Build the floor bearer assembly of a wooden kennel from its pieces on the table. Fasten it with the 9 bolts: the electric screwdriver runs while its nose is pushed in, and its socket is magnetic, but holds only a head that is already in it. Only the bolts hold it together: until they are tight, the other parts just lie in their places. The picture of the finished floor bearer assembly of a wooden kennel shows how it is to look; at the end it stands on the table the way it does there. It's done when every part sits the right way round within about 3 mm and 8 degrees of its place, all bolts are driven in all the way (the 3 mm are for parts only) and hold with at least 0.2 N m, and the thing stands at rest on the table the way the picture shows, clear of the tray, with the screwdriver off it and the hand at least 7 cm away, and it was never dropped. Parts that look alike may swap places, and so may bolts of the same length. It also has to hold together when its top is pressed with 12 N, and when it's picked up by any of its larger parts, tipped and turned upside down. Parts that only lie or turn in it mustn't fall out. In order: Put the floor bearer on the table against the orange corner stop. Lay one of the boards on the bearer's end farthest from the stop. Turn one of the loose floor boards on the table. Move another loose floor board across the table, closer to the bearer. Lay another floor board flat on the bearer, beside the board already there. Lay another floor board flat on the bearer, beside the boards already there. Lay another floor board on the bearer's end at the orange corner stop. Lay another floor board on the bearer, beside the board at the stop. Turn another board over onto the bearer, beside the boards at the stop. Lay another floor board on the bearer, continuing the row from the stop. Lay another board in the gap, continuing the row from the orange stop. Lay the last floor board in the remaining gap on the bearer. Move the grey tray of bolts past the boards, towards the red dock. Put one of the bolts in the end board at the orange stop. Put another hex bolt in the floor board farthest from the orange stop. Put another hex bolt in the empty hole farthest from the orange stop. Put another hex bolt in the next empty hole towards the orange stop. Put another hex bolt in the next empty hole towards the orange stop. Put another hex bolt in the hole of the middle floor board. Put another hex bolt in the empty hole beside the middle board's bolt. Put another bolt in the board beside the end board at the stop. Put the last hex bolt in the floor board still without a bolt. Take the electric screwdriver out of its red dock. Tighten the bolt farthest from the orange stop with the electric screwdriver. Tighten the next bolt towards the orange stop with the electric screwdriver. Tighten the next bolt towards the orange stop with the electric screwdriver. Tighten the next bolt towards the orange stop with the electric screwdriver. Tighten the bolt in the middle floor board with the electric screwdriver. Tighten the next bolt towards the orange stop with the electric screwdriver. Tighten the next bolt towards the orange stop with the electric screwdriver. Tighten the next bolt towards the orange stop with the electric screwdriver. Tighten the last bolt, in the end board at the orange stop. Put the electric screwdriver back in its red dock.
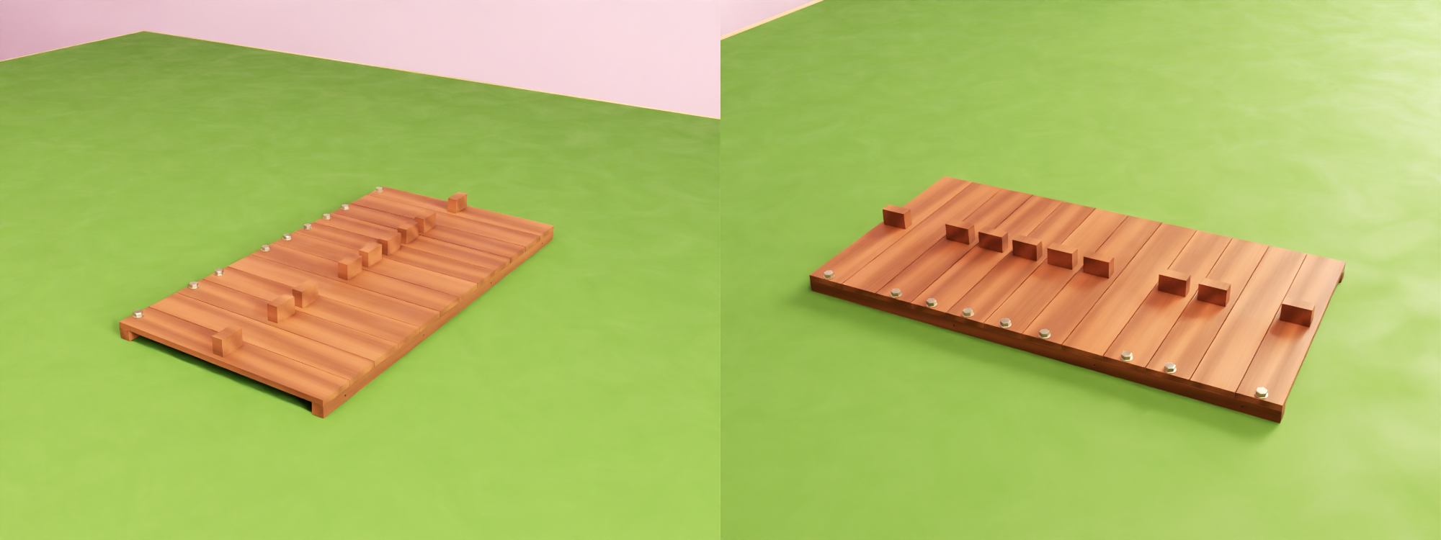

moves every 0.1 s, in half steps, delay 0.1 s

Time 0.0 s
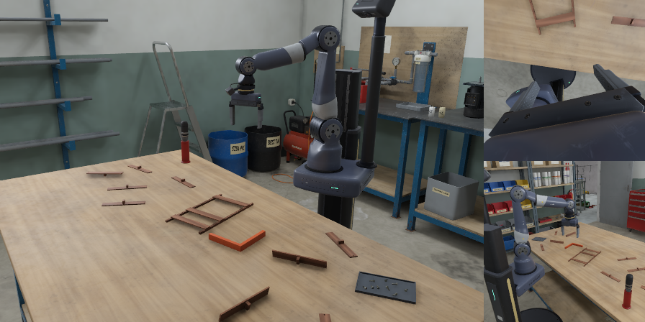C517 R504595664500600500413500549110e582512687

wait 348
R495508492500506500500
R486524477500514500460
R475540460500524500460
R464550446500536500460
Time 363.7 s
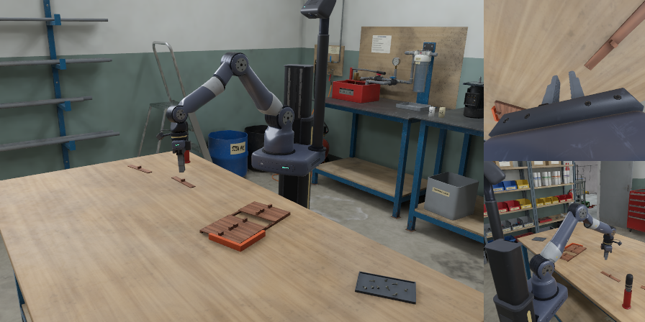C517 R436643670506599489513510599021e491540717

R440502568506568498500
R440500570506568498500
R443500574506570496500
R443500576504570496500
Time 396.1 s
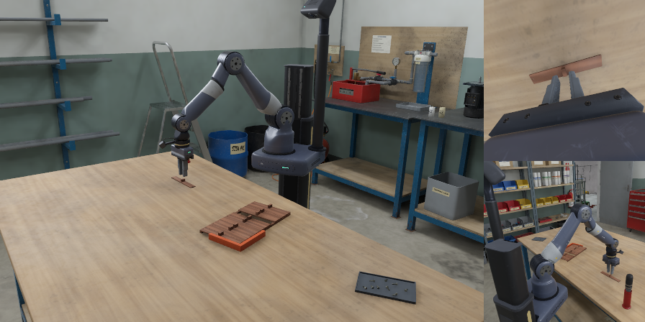C517 R436659695500600500437500578021e488539723

R500516498500500500500
R502516498
R502514500
R500510502
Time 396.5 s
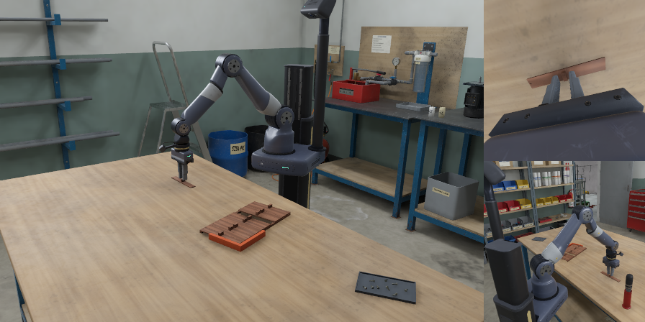C517 R436662694500600500437500578021e486542722

R500506502
R500504502
R500502502
R500502502
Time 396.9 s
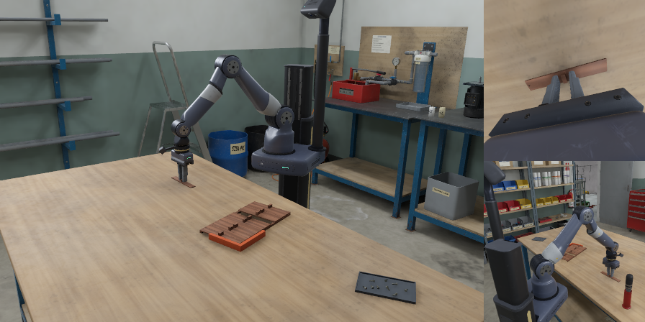C517 R436664695500600500437500578021e486542721

R500502502500500500494
hold
R502500500500500500494
R502498500500500500495
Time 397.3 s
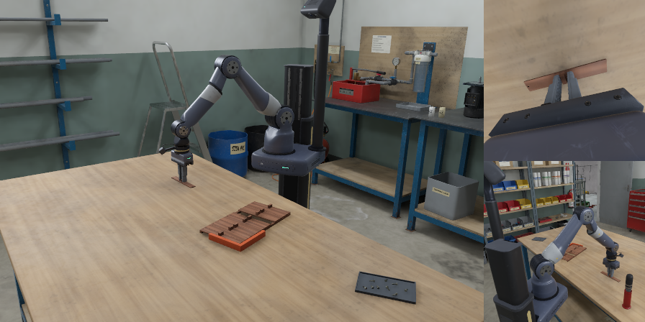C517 R436664695500600500437500578014e485543721

hold
R500498502500500500497
hold
hold
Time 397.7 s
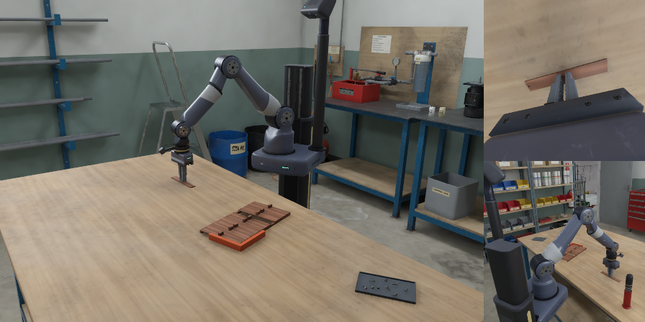C517 R436664695500600500437500578007e485543721

hold
R502500500500500500497
hold
hold
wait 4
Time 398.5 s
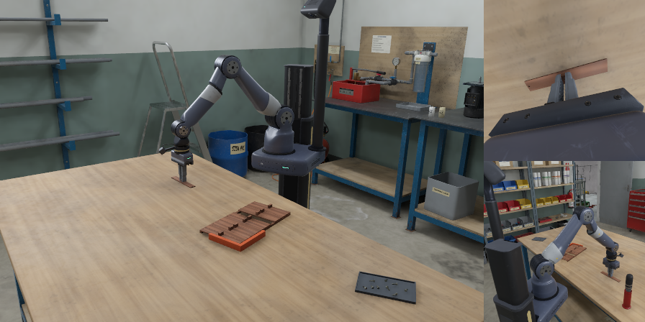C517 R436664695500600500437500578007e485543721

R502496500
R502478502
R504456500500496500500
R511438489500478500500
R522432474500458500500
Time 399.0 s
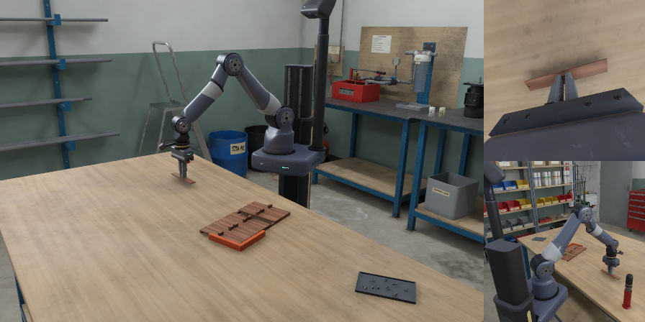C517 R437656694500600500432500573007e489538723

R537442453500446500500
R550462437500440500500
R555478428500434500500
R555488428500434500500
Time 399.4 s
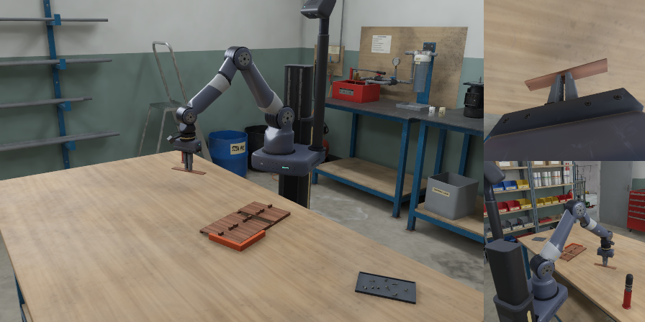C517 R447647681500600500406500535007e498533719

R554494434500434500500
R554494438500434498500
R552494438500434498500
R550498437498434500500
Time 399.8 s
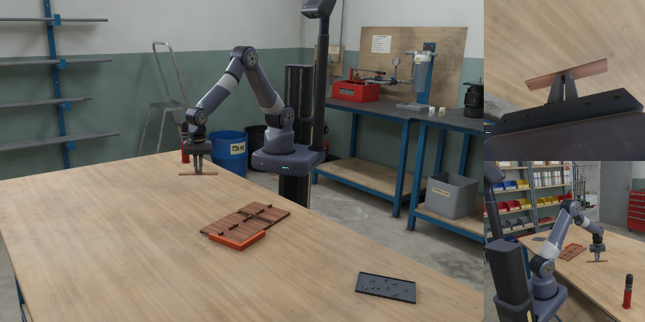C517 R458646666500600501401500485007e504533712

R552500436498434500500
R552498436500434500500
R552500436500434500500
R552502438500434498500
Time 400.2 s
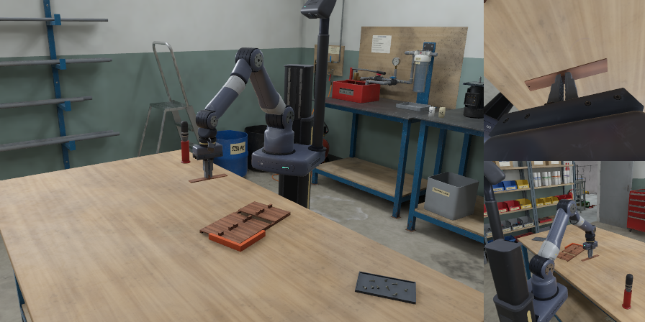C517 R469646652500600500421500438007e509535705

R550500441500434498500
R548498441498432500500
R548500441498432500500
R548500439498434500500
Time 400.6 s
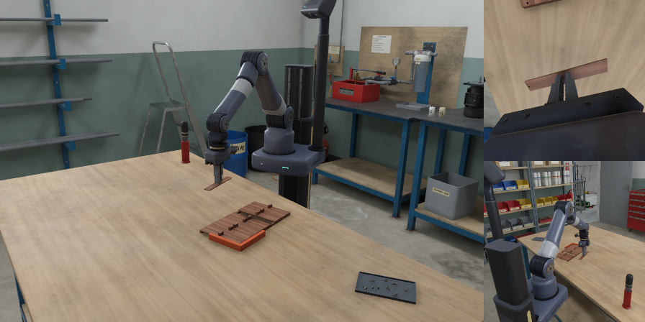C517 R480646638500600500462500408007e514538698

R548500437500434500500
R546500437500434500500
R548500433500434500500
R552498433498434498500
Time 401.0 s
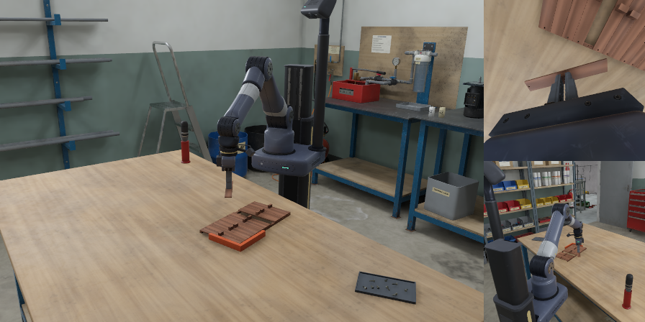C517 R491646623500600501512501401007e519544690

R558496430498434498500
R563496428500434500500
R562502430500436500500
R556510434498440500500
